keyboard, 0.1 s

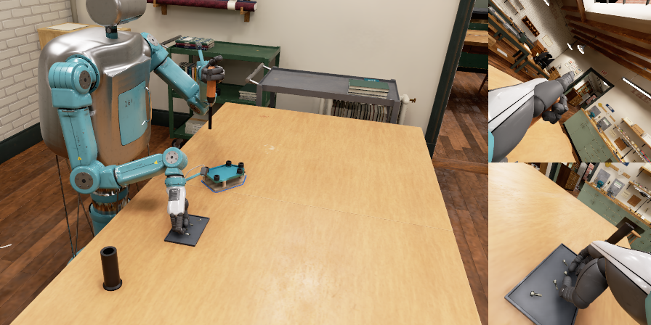R -149 782 1066, 20 98 -3, -13 0 -99, 4, tips 17 33 107, 18 61 108, 6 44 74. L -120 341 1246, -50 -12 -86, -87 5 50, 0, tips 66 -94 79, 22 -36 64, 5 -34 61. Base. Camera 783, 2 45 89, 100 -4 0

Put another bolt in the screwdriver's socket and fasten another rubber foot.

R> f1
